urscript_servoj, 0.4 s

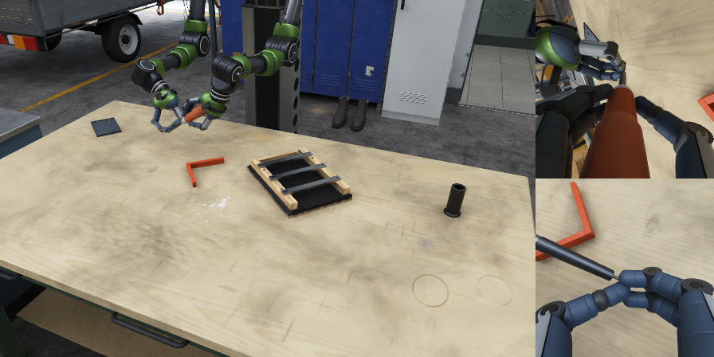R joints 1 10 83 56 -86 51, 612 -93 86, 50 33 -80, 42 -90 -10, 0, tips 0 -4 128, 12 3 131, -12 5 130. L joints -7 24 78 15 -90 -94, 621 9 159, -3 -82 -57, 28 54 -79, 19, tips 0 17 144, 12 -20 146, -12 -20 146. Torso joints 658. Base. Camera 1759 776 764, -78 -33 -53, -39 92 0
servoj([0.0206, 0.1760, 1.4510, 0.9853, -1.5013, 0.8922]) # right
rq_move(255) # right
set_thumb([0.000, -0.004, 0.128]) # right
set_index([0.012, 0.003, 0.131]) # right
set_middle([-0.012, 0.005, 0.130]) # right
servoj([-0.1269, 0.4185, 1.3556, 0.2609, -1.5741, -1.6365]) # left
rq_move(216) # left
set_thumb([0.000, 0.017, 0.144]) # left
set_index([0.012, -0.020, 0.146]) # left
set_middle([-0.012, -0.020, 0.146]) # left
set_torso([0.658])
set_base([0.000, 0.000, 0.0000])

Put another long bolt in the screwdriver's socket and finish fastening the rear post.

servoj([0.0250, 0.1752, 1.4484, 0.9849, -1.5027, 0.8870]) # right
rq_move(254) # right
set_thumb([0.000, -0.002, 0.128]) # right
set_index([0.012, 0.002, 0.129]) # right
set_middle([-0.012, 0.002, 0.129]) # right
servoj([-0.1266, 0.4196, 1.3582, 0.2595, -1.5777, -1.6365]) # left
rq_move(246) # left
set_thumb([0.000, -0.004, 0.134]) # left
set_index([0.012, -0.003, 0.139]) # left
set_middle([-0.012, -0.003, 0.140]) # left
set_base([0.000, 0.000, -0.0002])
